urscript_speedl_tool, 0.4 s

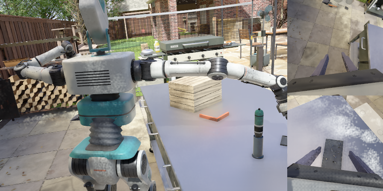R 666 562 1002, 35 91 -24, -57 0 -82, 118. L -496 320 1693, 2 86 50, 89 -25 39, 55. Base. Camera 1380, -3 29 96, 99 11 0

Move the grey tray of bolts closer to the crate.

speedl(in_tool([-0.010, -0.001, 0.022, 0.00, 0.00, 0.00]), a=5) # right
rq_move(19) # right
speedl(in_tool([0.000, 0.000, 0.000, 0.00, 0.00, 0.00]), a=5) # left
rq_move(145) # left
set_base([0.000, 0.000, 0.000])
